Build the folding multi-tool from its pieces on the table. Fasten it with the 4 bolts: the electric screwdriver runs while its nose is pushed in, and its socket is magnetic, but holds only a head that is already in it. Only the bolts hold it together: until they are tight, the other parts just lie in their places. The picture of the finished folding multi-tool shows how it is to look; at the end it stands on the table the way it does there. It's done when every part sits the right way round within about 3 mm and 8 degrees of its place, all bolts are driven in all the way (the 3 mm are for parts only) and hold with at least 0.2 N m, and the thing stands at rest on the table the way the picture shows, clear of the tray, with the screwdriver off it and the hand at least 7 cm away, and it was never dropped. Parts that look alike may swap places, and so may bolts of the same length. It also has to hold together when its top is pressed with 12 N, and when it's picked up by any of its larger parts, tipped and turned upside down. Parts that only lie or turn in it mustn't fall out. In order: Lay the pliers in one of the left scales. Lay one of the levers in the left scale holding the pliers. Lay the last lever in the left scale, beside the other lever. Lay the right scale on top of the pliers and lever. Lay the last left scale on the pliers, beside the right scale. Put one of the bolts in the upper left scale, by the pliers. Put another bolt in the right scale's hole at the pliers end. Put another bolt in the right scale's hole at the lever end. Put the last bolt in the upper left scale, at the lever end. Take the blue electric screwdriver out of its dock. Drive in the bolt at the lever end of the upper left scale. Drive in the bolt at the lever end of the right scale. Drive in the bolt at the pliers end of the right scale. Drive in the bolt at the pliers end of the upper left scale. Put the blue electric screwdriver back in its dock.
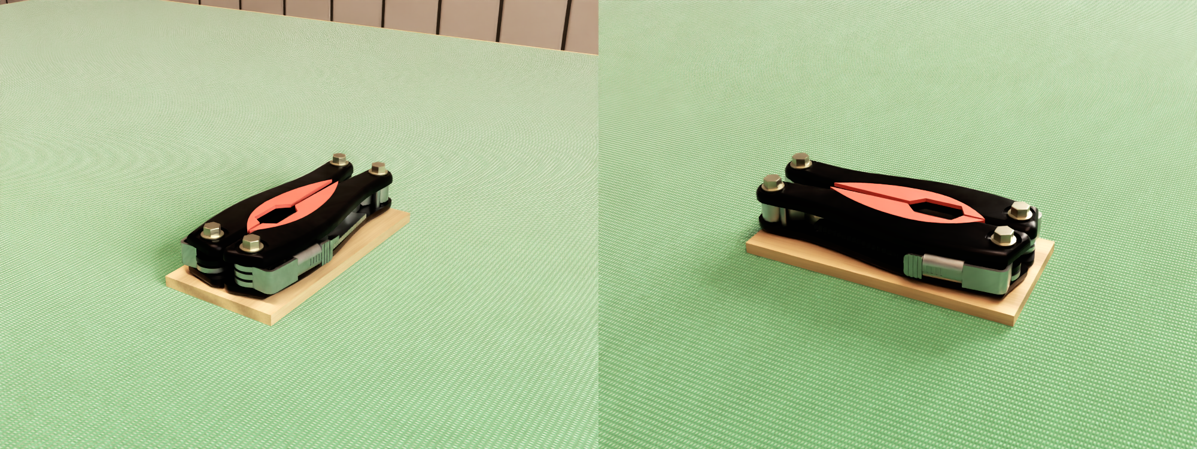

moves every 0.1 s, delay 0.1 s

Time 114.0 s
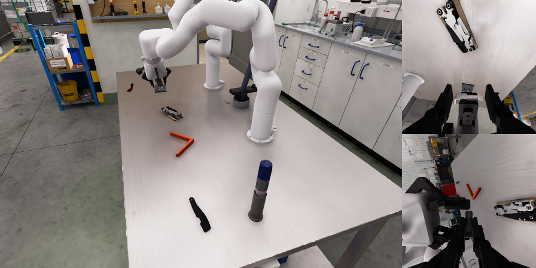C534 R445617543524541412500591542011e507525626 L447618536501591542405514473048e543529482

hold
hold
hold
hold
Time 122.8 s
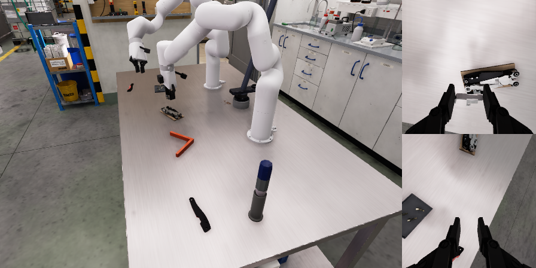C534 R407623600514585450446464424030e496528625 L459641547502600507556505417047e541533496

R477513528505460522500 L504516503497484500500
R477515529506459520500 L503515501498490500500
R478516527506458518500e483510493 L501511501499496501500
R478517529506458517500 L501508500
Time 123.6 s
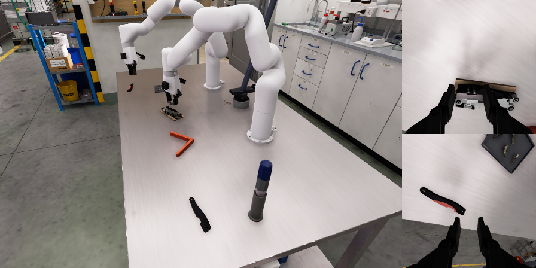C534 R387636625506598480574482435030e481537622 L461651548500600502576501436047e539535500

R482515527508463508500
R484515524507466506500
R486512519506472504500
R490509513505480503500
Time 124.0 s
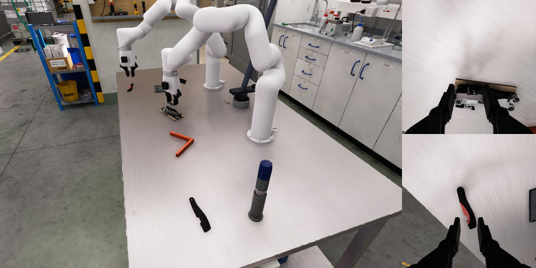C534 R379643637502600494599497486030e475541624 L461651548500600502576501436047e539535500

R494505508503488502500
L500500500500499500500
R500501501501499500500
hold
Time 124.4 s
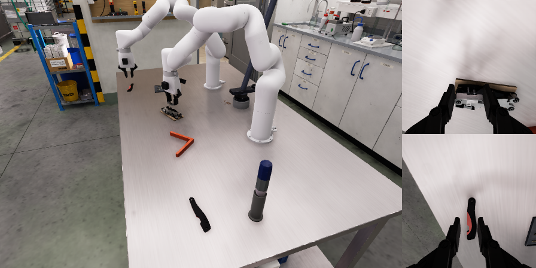C534 R376646641500600499600500506030e473543625 L461651548500600502577501436047e539535500

R500500500500500500500
hold
hold
hold
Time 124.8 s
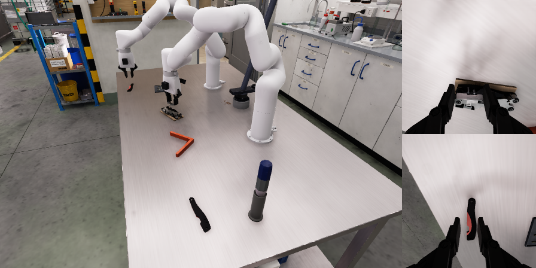C534 R376646641500600500600500507030e473543625 L461651548500600502577501436047e539535500

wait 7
L500501500
L501503501
L501506502
L501506502
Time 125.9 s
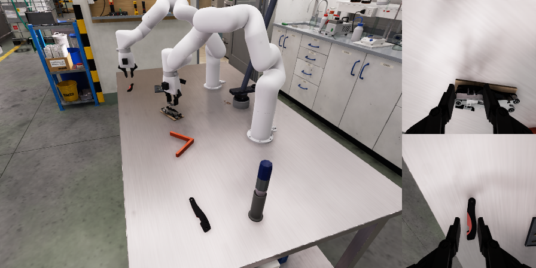C534 R376646641500600500600500507030e473543625 L461652549500600502577501436047e538535500

L500504501
hold
hold
L500500500
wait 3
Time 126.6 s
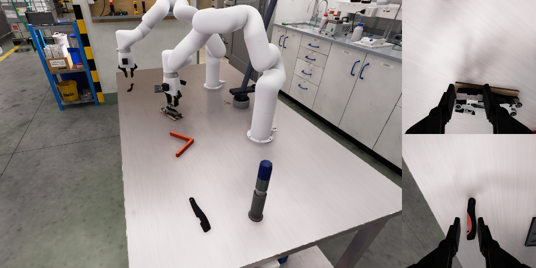C534 R376646641500600500600500507030e473543625 L461653549500600502577501436047e538536501

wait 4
L500501500
hold
L500502500
L500502500
hold
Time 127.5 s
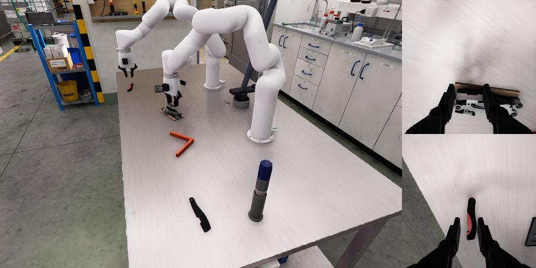C534 R376646641500600500600500507030e473543625 L461654549500600502577501436047e537536501

hold
L500501500
L500502500
hold
L500501500
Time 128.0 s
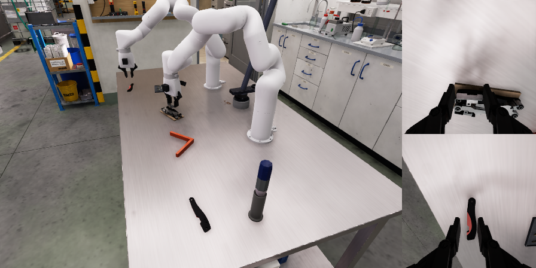C534 R376646641500600500600500507030e473543625 L461654549500600501577501436047e537537501

L500501500
L500502499
hold
L501501500
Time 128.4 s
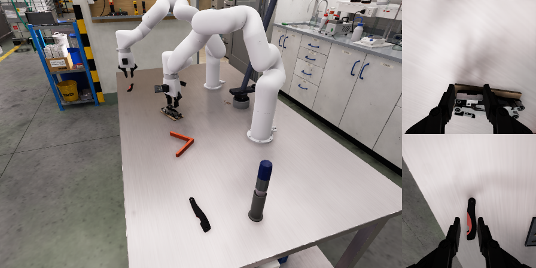C534 R376646641500600500600500507030e473543625 L461655549500600502577501436047e537537501

L501502500
L500502501
hold
L500501500
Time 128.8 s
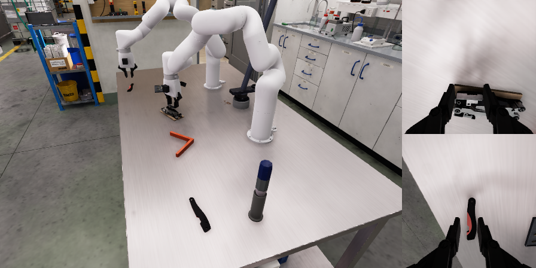C534 R376646641500600500600500507030e473543625 L461656549500600502577501436047e537537502

L500501500
L500502500
hold
L500501499
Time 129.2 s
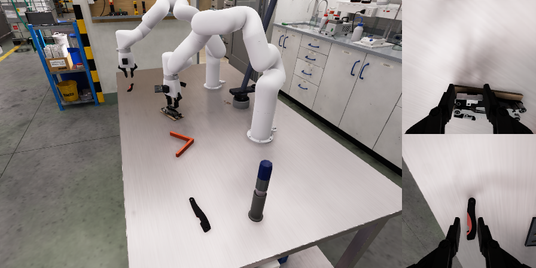C534 R376646641500600500600500507030e473543625 L461656549500600501577501436047e536537502

L501501500
hold
L501502500
L500502500
hold
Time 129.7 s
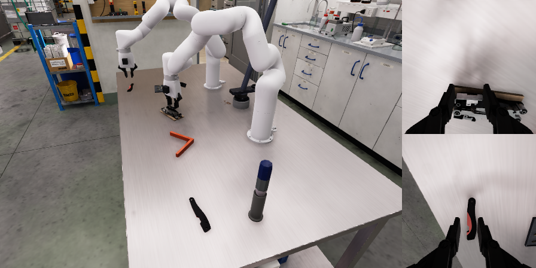C534 R376646641500600500600500507030e473543625 L461657549500600502577501436047e536537502

hold
hold
hold
Le497500496
hold
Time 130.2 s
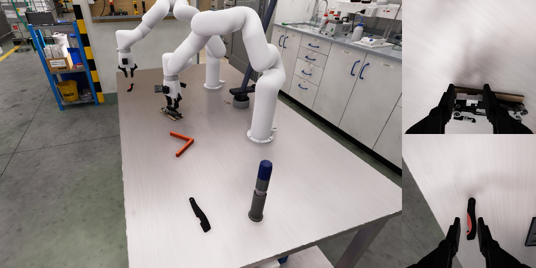C534 R376646641500600500600500507030e473543625 L461657549500600501577501436047e536538502

hold
L500501500
hold
L500502500
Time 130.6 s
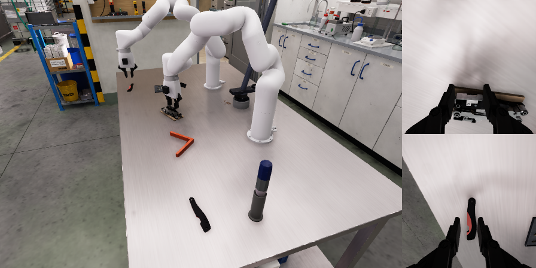C534 R376646641500600500600500507030e473543625 L461657549500600502577501436047e535538501

hold
L500501500
L500502500
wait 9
L501501500
L501500500500500499514
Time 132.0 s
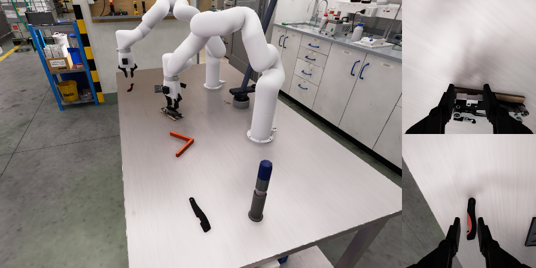C534 R376646641500600500600500507030e473543625 L461657549500600501577501436047e535538501

L501500500500500499507
hold
hold
L499499500
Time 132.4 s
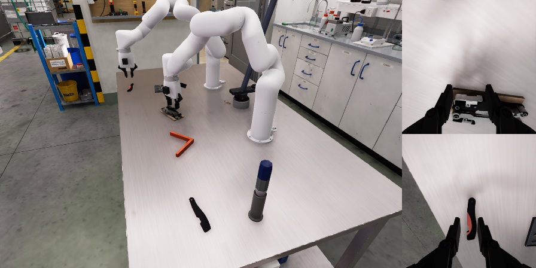C534 R376646641500600500600500507030e473543625 L462658549501600501577500436055e535538501

L499498500
L499495500
L499490500
L500486500
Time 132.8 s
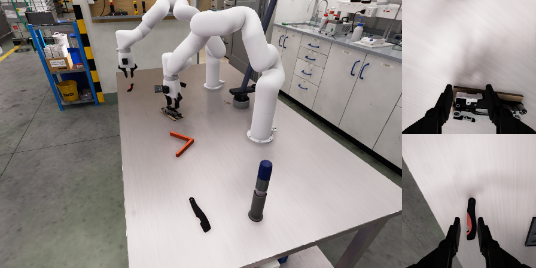C534 R376646641500600500600500507030e473543625 L462656549501600501577501436054e535538501

L501483500
L501484500
L500487500
L501492500
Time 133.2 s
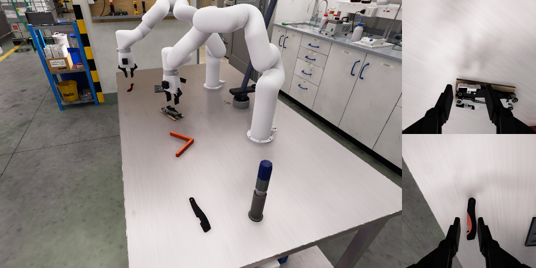C534 R376646641500600500600500507030e473543625 L462649549500600502577501436054e539535499

hold
hold
hold
hold
hold
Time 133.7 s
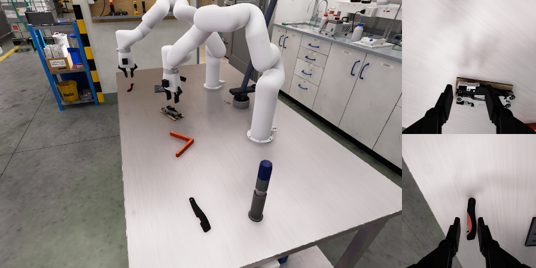C534 R376646641500600500600500507030e473543625 L462648549501600501577501436054e539534499

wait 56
R500502500
R500505501
R501511500
R503518499e495505495
R503522498
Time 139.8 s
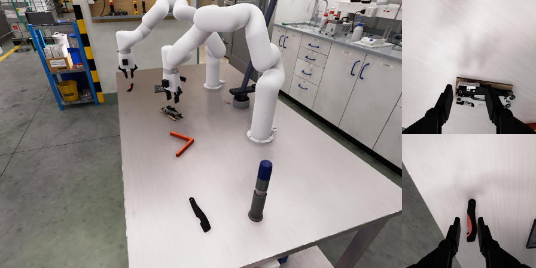C534 R376648641500600500600500506030e472544625 L462648549500600501577501436054e539534499

R502522499
R500516500
R502511499
R500503500
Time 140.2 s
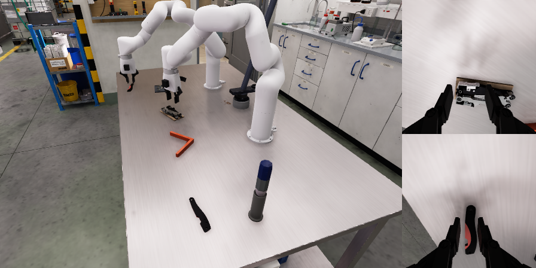C534 R377657641501600500600499507030e469547623 L462648549501600501577501436054e539534499

hold
hold
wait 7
R500502500
R500505499
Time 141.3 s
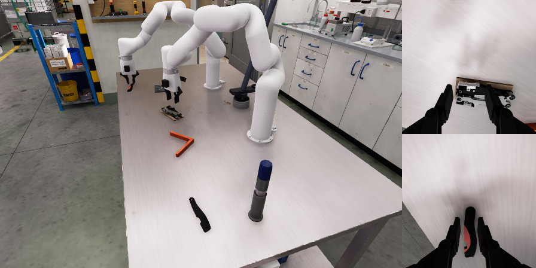C534 R377658641500600500600500507030e469547623 L462648549501600501577501436054e539534499

R501506499
R501505499
R500504500
R501504500
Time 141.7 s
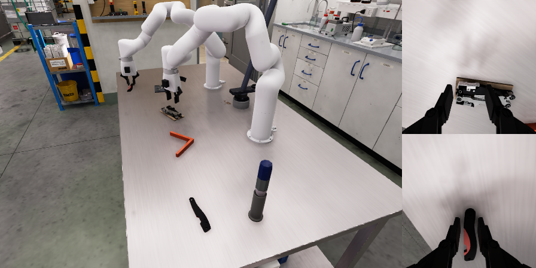C534 R377660640500600500600500506030e468548623 L462648549501600501577501436054e539534499

hold
R500500500
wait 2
Re500498510
hold
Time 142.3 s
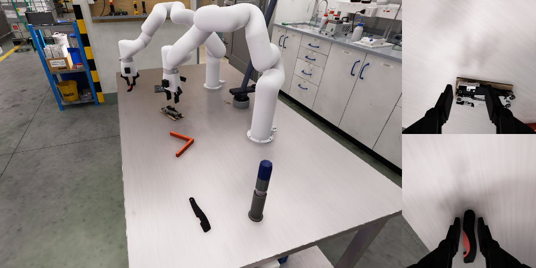C534 R377661640500600500600500506030e468548623 L462648549501600501577501436054e539534499

hold
R500501498
R500501501
R500502500
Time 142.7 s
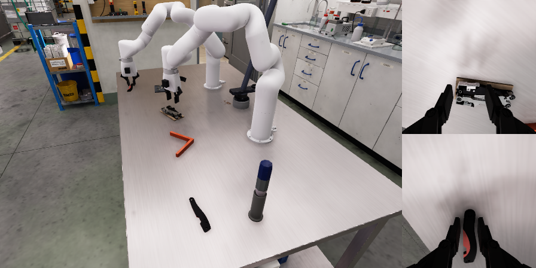C534 R377661640500600500600500507030e468547625 L462648549501600501577501436054e539534499

R500503500
hold
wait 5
Re499499509
R500503500499500500490
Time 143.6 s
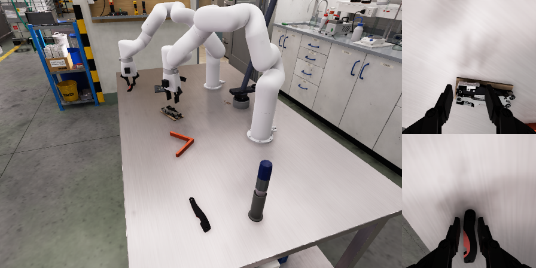C534 R377661640500600500600500506030e468548625 L462648549500600502577501436054e539534499

R500503501500500500482
R500503500500500500500
hold
R501502500
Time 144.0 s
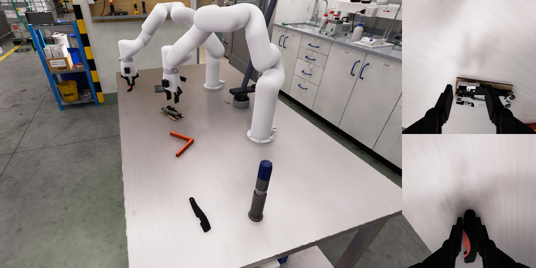C534 R377661640500600500600500506020e468547628 L462648549500600501577501436054e539534499

hold
hold
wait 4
Re500499508
hold
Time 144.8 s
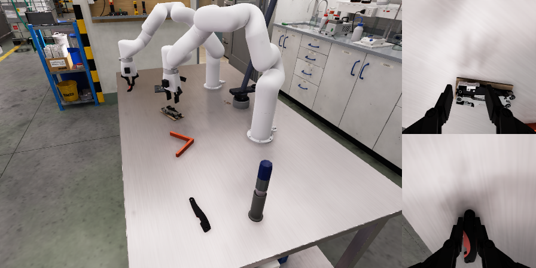C534 R377661640500600500600500506020e468547628 L462648549500600501577501436054e539534499

R501501500
R501499500
R501494500
R500486500
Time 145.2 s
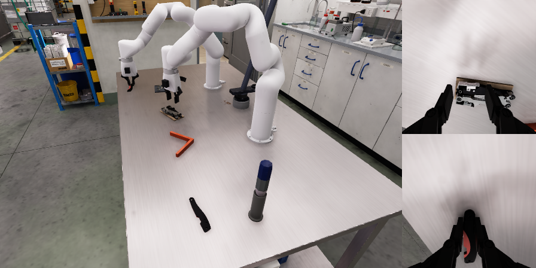C534 R377661640500600500600500506020e468547630 L462648549500600501577501436054e539534499

R498480499
R499480499
R500484500
R499487501
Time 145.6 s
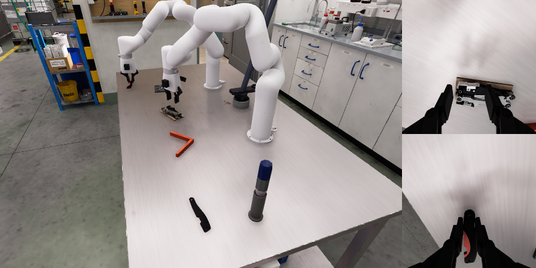C534 R377653640500600500600500506020e472543630 L462648549501600501577501436054e539534499

R500493500
R500497500
hold
hold
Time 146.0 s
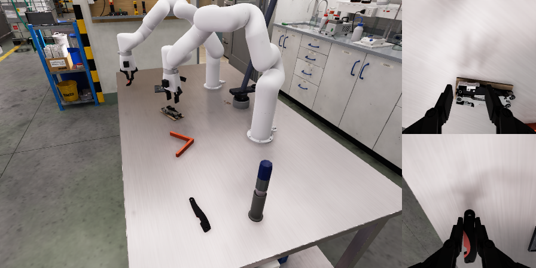C534 R377650640500600500600500506020e472543630 L462648549501600501577501436054e539534499

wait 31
R501499499500501500500 L500500498
R504498495500503500500 L501499494500499500500
R509497488500507500500 L502498486500497500503
R516496479500513500500 L504497476500495500500
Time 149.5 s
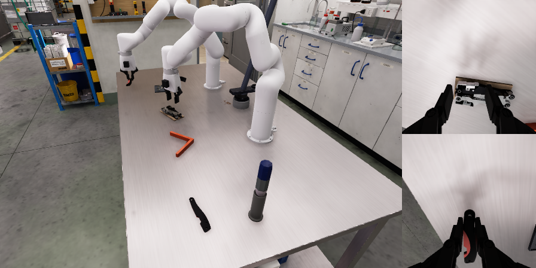C534 R378650639500600499600500503020e474541629 L462648547501600501578500437054e540534498

R523494470500518500500 L506496466500494500496
R527492463500521500500 L507494459500492500500
R529491459500524500500 L507492453500491500491
R529491458500525500500 L509491449500491500500
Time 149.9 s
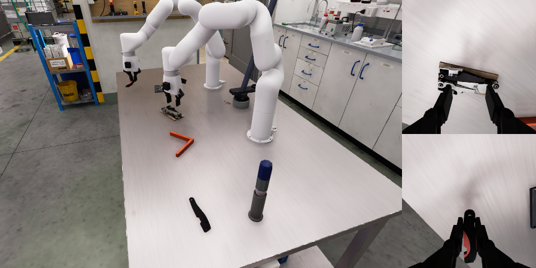C534 R388647625500600499597500474020e483535625 L465645532500600501584501446049e547529491

R531492458500526499500 L512492448500491500500
R534494457500528499500 L511493447500490500500
R535495456500528499500 L511495448500491499496
R535495455500527500500 L511495448500491499500
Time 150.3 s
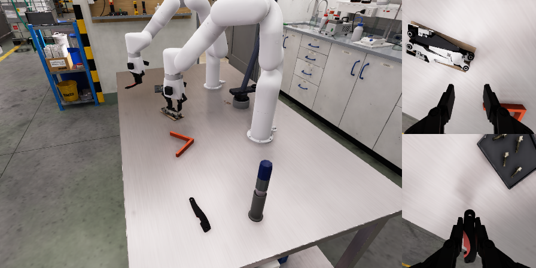C534 R403644606500600499578499438020e494530622 L469642509499600502591501458047e557525483

R535494456500526500500 L511496448500490499500
R533495461500526499500 L509497450499490500500
R530495461500526500500 L508499449499491500497
R530497459500525500500 L508500451500491500500
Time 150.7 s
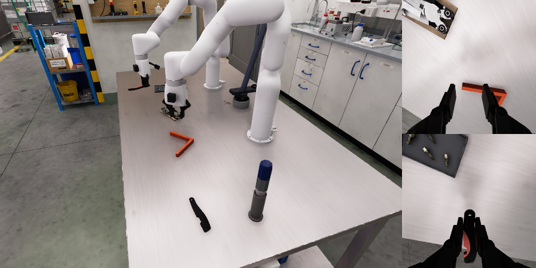C534 R416642590500600499552499414020e501527622 L474641489500600501595501470045e563523480

R531499457500525500500 L510500452500491499500
R531499456500526500500 L510500449500490499500
R530500458500525500500 L508499451500491500496
R530502458500526500500 L508498451499491500500
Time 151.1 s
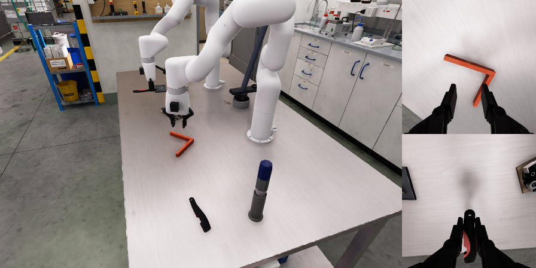C534 R429641572500600500516500401020e506526621 L478641467500600502599500484042e566523476

R530503458500526500500 L508497453499491500500
R530504459500526500500 L509499452500491500500
R533504457499526500500 L511501449500491500497
R536505455500527500500 L511502450499491499500
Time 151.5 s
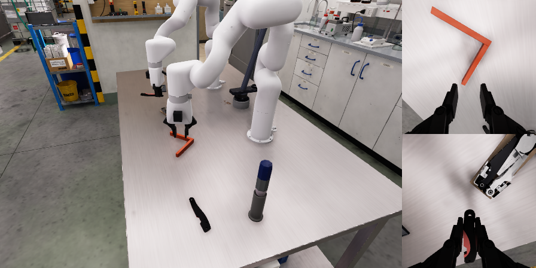C534 R443642554500600500476500403020e507527617 L481640446500600501600500497038e567523474

R533505456500528500500e506506480 L509501452499491500500
R533506455500527500500 L509502449500490500500
R528506461500523501500 L508503451500490500497
R522507471500518500500 L509505453499491500500
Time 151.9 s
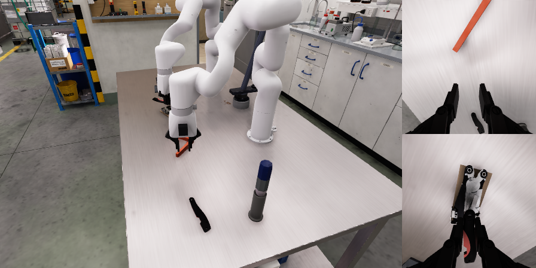C534 R458645534500600500439500420020e509529608 L486641424500600501599500512035e562524472

R518509478499513500500 L511506450499491500500
R509510488499508500500 L512506451500491500500
R503510495 L511505452500490500500
R500508498500501500500 L513505449499490500500e475511487
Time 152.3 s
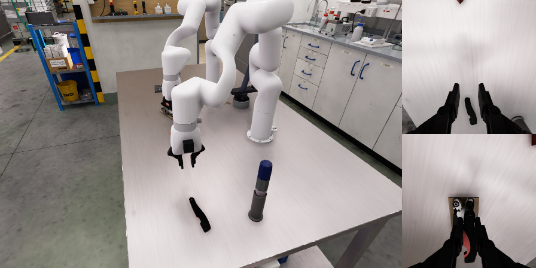C534 R465648524500600499424500435020e510532602 L490643403500600501597500525032e553527467

R500505499 L511505452499491500503
L508503458500492500503
L505502467500494500503
L503502479499496500496
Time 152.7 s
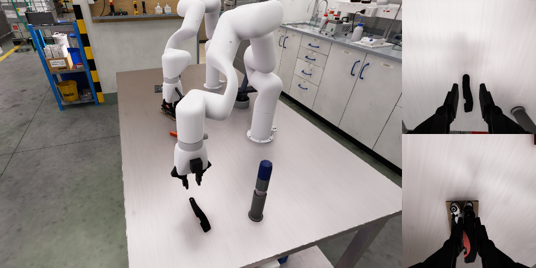C534 R466651524500600499424500435020e510533600 L495645380500600501592500540036e542533459

L502502488
L500501494
L499500498
hold
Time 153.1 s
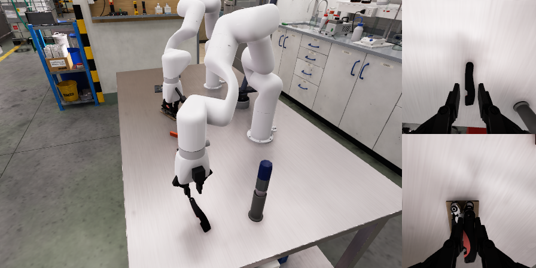C534 R466651524500600499424500435020e510533600 L496646376500600500591500542031e540534458

hold
hold
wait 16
R501503499501500500500
R501505499
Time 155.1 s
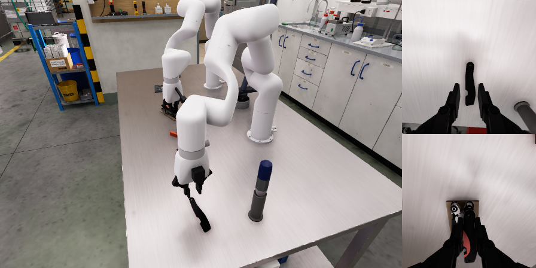C534 R466651524500600499424500435020e510533600 L496646376500600500591500542031e540534458

R501506500
R500504500
hold
hold
